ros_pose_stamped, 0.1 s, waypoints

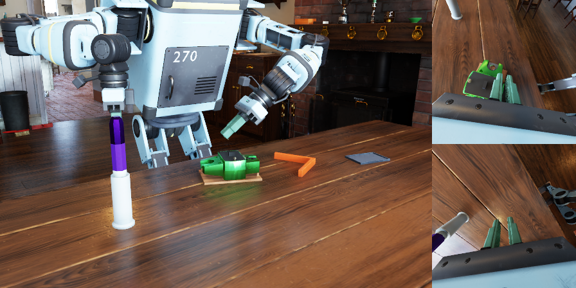R 417 -429 153, 0 0 -100, -90 43 0, 17. L 441 -116 118, -25 -70 -67, -94 33 1, 8. Base. Camera 1346 -773 405, -79 54 -28, 57 82 0
right_pose: {position: {x: 0.4173, y: -0.4293, z: 0.1528}, orientation: {x: -0.534, y: 0.845, z: 0.001, w: 0.002}}
right_gripper: {position: 0.0168}
left_pose: {position: {x: 0.4412, y: -0.1155, z: 0.1179}, orientation: {x: 0.530, y: -0.744, z: 0.233, w: 0.334}}
left_gripper: {position: 0.0083}
base: {forward: 0.0000, left: 0.0000, turn_left: 0.000}

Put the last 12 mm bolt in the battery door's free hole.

right_pose: {position: {x: 0.4180, y: -0.4290, z: 0.1529}, orientation: {x: -0.534, y: 0.845, z: 0.001, w: 0.001}}
left_pose: {position: {x: 0.4431, y: -0.1092, z: 0.1021}, orientation: {x: 0.489, y: -0.688, z: 0.309, w: 0.439}}
left_gripper: {position: 0.0002}
base: {forward: 0.0000, left: -0.0002, turn_left: 0.000}
